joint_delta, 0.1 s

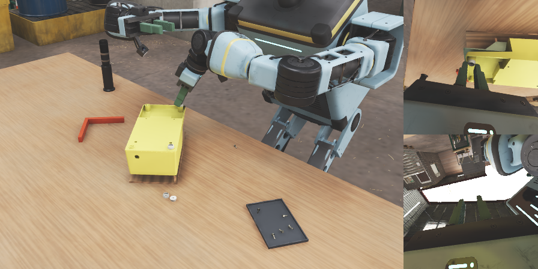R joints 117 51 -70 97 -11 45 -73, 537 -94 387, 1 100 8, -100 1 -1, 28. L joints 122 0 -87 99 -106 74 -139, 435 -162 131, 21 -37 -91, 86 50 0, 16. Torso joints 329. Base. Camera 1160 668 656, -61 -61 -51, -71 70 0

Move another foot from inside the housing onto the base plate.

R500500500500500501500500 L502498499500499502501513 B500500500
